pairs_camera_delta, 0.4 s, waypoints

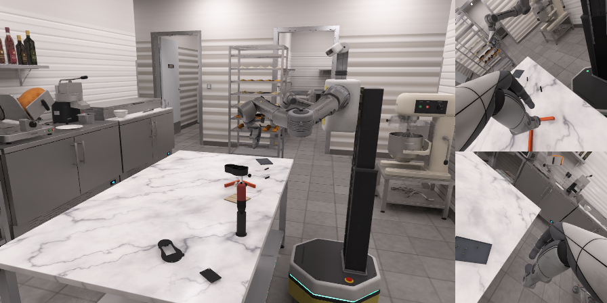R 372 -216 2474, 0 97 24, -98 -6 21, 3, tips 17 36 122, 18 65 124, 7 47 80, -11 43 71. L 152 -33 1709, -1 96 28, -42 25 -87, 9, tips 16 -33 134, 17 -68 135, 7 -47 81, -11 -44 71. Base. Camera 1424, 0 -97 -24

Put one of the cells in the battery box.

R: position x=+0 y=+0 z=+0 rotation rx=-0.1 ry=+0.0 rz=+0.1 grip=+1 thumb thumb_x=+0 thumb_y=+0 thumb_z=+0 index index_x=+0 index_y=+0 index_z=+0 middle middle_x=+0 middle_y=+0 middle_z=+0 ring ring_x=+0 ring_y=+0 ring_z=-1 | L: position x=+15 y=-7 z=+91 rotation rx=+0.2 ry=+2.4 rz=+0.6 grip=+15 thumb thumb_x=-1 thumb_y=+11 thumb_z=+0 index index_x=+0 index_y=-12 index_z=+0 middle middle_x=+0 middle_y=+0 middle_z=-1 ring ring_x=+0 ring_y=+0 ring_z=+0
